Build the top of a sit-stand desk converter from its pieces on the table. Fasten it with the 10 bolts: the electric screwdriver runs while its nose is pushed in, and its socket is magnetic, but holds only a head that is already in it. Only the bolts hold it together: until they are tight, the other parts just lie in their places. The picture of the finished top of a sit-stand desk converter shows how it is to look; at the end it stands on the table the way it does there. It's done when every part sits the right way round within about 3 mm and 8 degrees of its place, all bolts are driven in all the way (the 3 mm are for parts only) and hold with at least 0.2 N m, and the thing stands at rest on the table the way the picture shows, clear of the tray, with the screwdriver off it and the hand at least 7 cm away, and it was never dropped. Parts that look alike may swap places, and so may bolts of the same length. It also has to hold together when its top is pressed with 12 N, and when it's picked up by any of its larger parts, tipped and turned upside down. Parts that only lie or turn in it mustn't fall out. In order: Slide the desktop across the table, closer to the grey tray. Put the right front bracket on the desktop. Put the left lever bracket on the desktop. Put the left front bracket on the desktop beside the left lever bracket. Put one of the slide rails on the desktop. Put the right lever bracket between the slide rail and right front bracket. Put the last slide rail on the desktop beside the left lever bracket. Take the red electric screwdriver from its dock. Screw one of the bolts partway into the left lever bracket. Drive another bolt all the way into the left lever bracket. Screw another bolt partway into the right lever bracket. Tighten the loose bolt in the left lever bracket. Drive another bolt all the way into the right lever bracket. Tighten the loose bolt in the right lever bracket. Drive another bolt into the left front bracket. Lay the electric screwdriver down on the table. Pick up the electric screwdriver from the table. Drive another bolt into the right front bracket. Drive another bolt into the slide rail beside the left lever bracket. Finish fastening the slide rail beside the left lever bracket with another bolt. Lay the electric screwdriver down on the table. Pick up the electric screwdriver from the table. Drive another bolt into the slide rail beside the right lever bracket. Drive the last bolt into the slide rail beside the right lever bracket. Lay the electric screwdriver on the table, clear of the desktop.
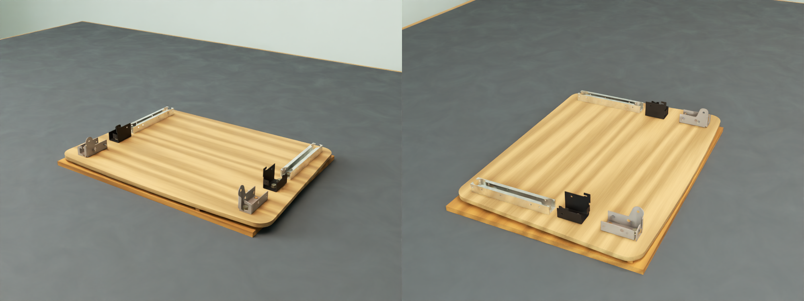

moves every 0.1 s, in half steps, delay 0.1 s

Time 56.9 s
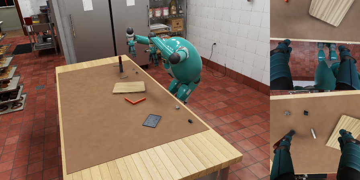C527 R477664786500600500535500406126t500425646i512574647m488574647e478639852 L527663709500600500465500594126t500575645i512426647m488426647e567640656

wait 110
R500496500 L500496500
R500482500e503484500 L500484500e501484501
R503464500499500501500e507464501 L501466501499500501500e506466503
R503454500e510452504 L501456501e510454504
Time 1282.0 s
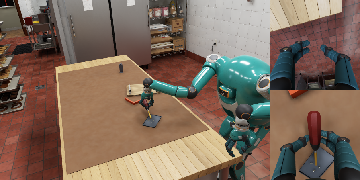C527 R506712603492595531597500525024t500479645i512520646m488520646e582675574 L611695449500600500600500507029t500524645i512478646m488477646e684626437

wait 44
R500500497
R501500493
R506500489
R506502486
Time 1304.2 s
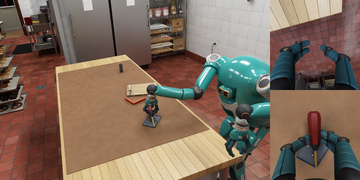C527 R513716583495595532599500514024t500479645i512521646m488520647e589673567 L611695449500600500600500507029t500524645i512478646m488477646e684626437

hold
R500498494
R500500500
hold
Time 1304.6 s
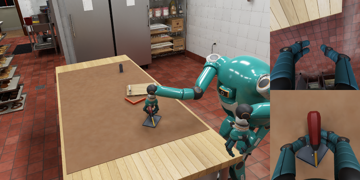C527 R513716583495595532599500514024t500479645i512521646m488520647e589673567 L611695449500600500600500507029t500524645i512478646m488477646e684626436

hold
hold
hold
hold
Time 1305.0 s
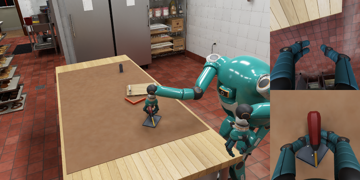C527 R513716583495595532599500514024t500479645i512521646m488520647e589673567 L611695449500600500600500507029t500524645i512478646m488477646e684626436

hold
hold
hold
hold
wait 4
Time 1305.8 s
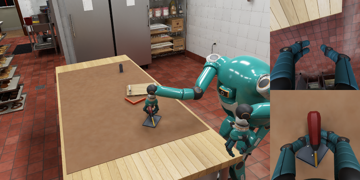C527 R513716583495595532599500514024t500479645i512521646m488520647e589673567 L611695449500600500600500507029t500524645i512478646m488477646e684626437

hold
R503498500500502500500
R508498500500508500500
R517498500501514501500
R520498500501514501500
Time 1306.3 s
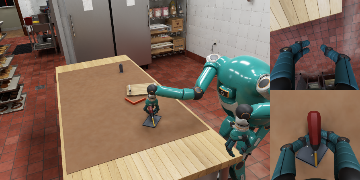C527 R515716583497595532600500509024t500479645i512521646m488520647e590673566 L611695449500600500600500507029t500524645i512478646m488477646e684626436

R518498498500514500500
R518498498501516499500e507486487
R514498500501512499500
R506496503e503488494
